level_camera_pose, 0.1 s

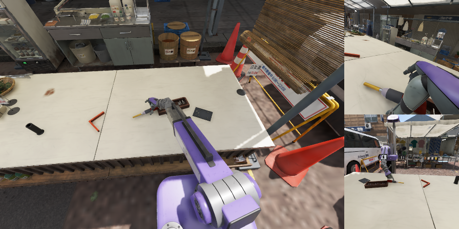R -185 813 658, -50 86 -4, -42 -21 88, 65, tips 15 -10 122, 15 103 119, 6 36 88, -9 32 81, -18 33 72. Base. Head -5 54. Camera 1653, 0 81 59, 100 0 0
R454703414450586496458479588065t500500500i500500500m500500500r500500500l500500500 B500500500 E500500

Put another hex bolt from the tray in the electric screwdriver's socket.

R454703415450586497459479589064t500502500i500499500r500500499l501499499
